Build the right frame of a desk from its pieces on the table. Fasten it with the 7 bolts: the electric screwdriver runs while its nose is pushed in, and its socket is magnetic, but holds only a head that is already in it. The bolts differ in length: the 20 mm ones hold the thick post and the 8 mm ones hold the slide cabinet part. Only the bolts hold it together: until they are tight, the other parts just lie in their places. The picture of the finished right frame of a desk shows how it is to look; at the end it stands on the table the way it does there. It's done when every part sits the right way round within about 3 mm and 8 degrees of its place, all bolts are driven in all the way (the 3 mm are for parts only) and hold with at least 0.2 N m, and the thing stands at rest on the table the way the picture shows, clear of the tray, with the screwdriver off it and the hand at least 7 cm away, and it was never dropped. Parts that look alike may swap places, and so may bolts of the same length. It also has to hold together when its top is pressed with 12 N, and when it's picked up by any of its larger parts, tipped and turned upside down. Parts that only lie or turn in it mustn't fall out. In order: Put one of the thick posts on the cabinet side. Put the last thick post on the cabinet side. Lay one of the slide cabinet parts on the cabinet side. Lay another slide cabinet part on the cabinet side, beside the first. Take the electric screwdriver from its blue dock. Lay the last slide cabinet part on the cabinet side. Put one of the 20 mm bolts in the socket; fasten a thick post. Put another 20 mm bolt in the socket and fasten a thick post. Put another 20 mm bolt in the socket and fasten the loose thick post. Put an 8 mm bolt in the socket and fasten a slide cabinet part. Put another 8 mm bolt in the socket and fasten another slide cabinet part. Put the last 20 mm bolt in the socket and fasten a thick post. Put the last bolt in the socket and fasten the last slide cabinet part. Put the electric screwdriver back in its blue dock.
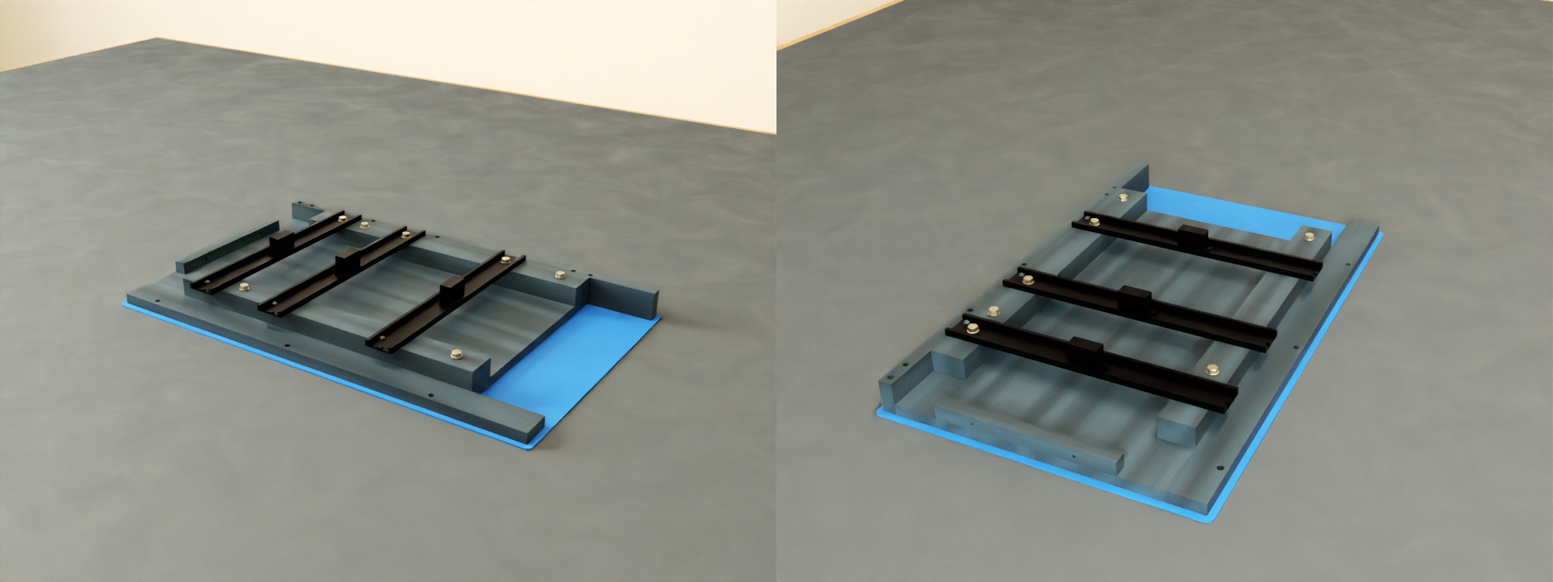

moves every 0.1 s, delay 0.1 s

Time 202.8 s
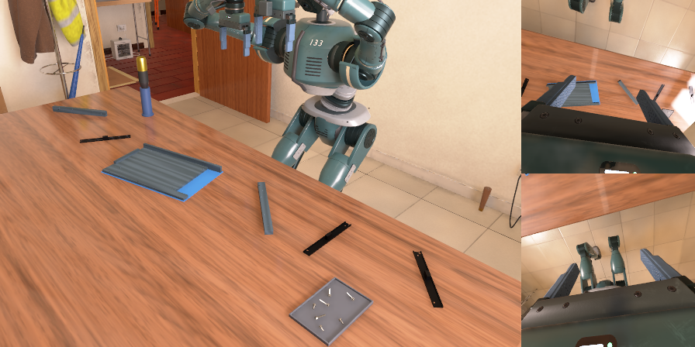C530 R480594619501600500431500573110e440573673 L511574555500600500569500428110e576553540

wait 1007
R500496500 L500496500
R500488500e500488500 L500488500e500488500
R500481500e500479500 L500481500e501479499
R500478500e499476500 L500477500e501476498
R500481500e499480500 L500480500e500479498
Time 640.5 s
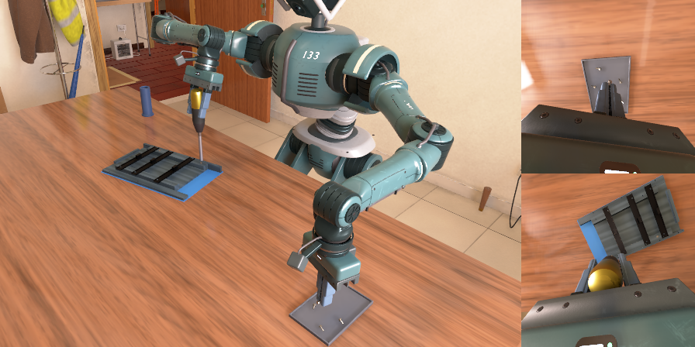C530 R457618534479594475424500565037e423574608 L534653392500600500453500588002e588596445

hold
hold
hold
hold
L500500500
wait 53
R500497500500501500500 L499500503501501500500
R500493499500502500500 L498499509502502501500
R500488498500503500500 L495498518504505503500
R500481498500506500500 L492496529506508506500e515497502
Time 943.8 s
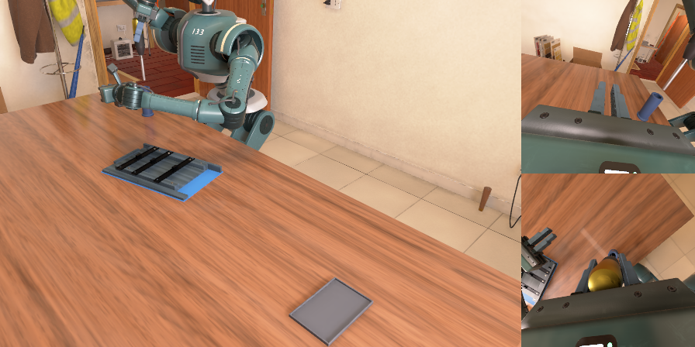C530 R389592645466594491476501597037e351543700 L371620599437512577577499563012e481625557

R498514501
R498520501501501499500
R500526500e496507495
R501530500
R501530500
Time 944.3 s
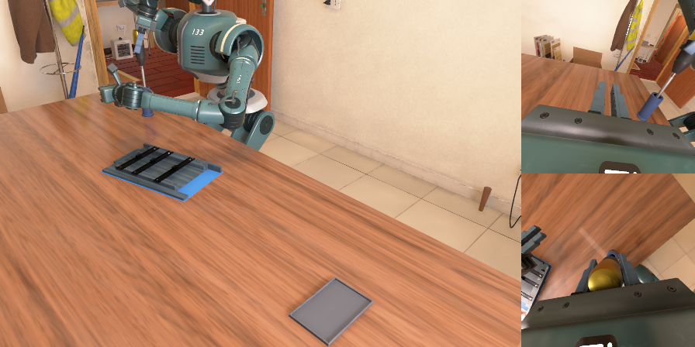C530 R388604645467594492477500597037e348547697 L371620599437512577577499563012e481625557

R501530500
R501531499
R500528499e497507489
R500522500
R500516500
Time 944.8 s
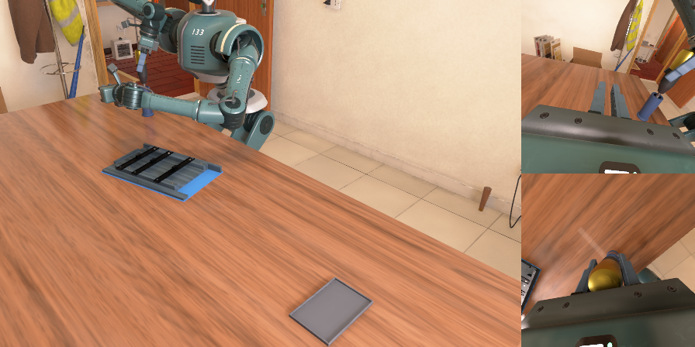C530 R388621645467594492477500597037e346552691 L371620599437512577577499563012e481625557

R499512501
R500507501
R500503501
R500501500
hold
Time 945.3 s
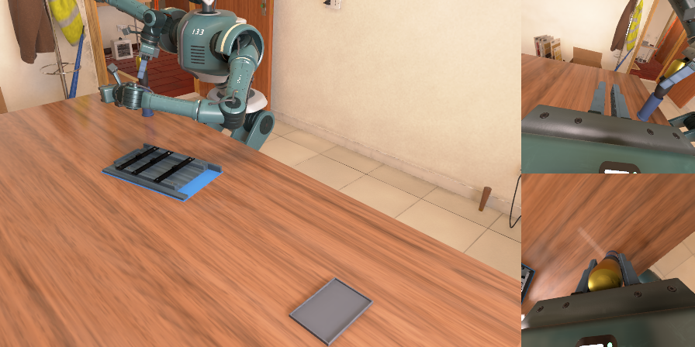C530 R388625645467594492477500597037e345554689 L371620599437512577577499563012e481625557

hold
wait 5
R499500500499500500531
hold
R500501500
hold
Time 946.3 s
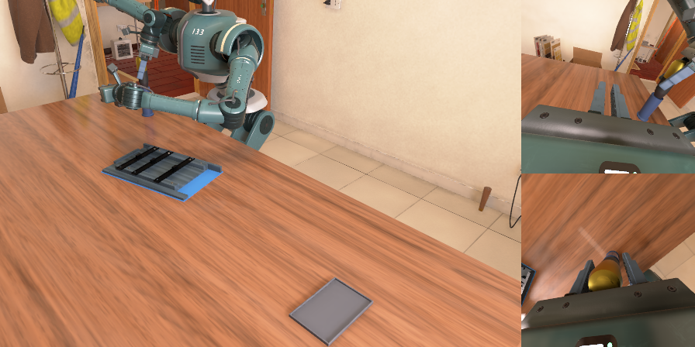C530 R388625645467594491477501597059e345554690 L371620599437512577577499563012e481625557

hold
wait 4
R500499500
R500497500
R502493501
R505487502
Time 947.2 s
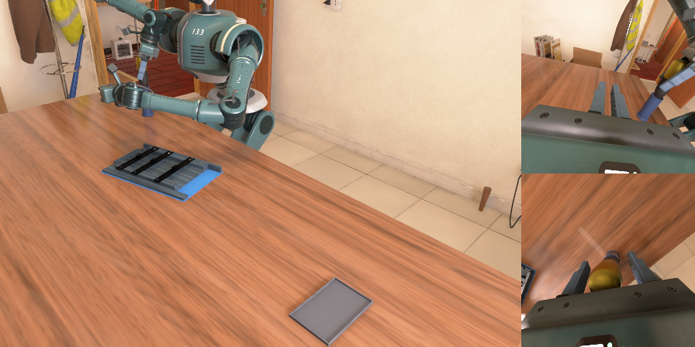C530 R388624645467594492477501597068e345553690 L371620599437512577577499563012e481625557

R508478502
R510471503e510484506
R511467504
R511467504
R510470503
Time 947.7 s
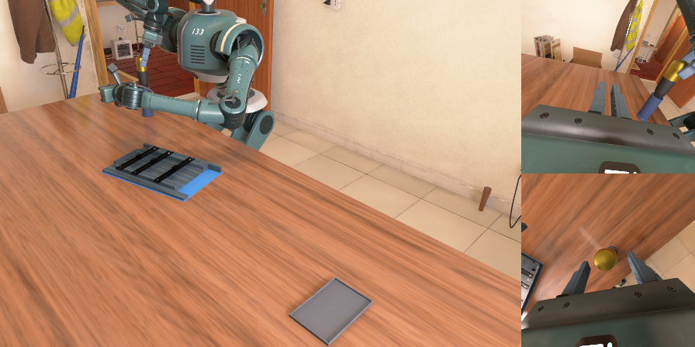C530 R393609647467594491477501597068e350546694 L371620599437512577577499563012e481625557

R508475503
R506483502e508491504
R503489500
R501495500
hold
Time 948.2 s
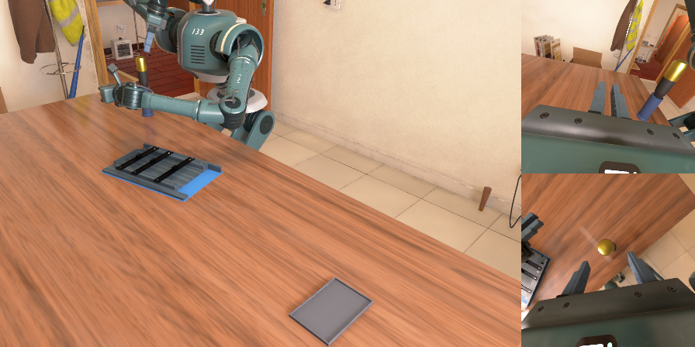C530 R397599648467594491477501597068e353542695 L371620599437512577577499563012e481625557

R500500500
hold
hold
hold
hold
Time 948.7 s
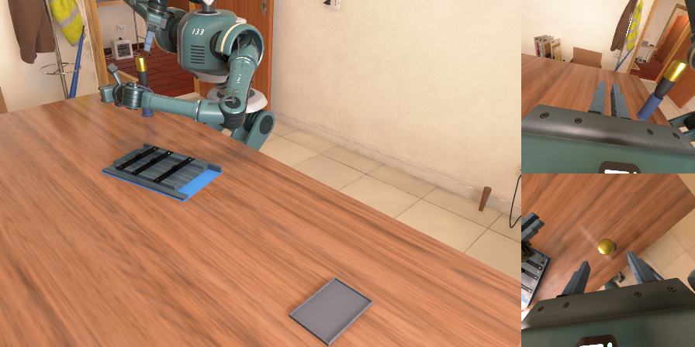C530 R397599648467594491477501597068e353542695 L371620599437512577577499563012e481625557

hold
hold
hold
hold
hold
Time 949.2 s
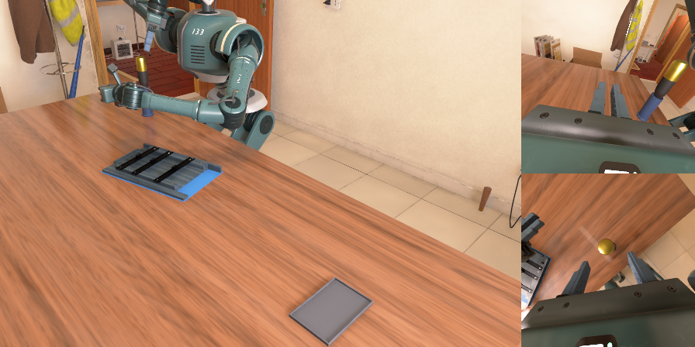C530 R397599648467594491477501597068e353542695 L371620599437512577577499563012e481625557

done
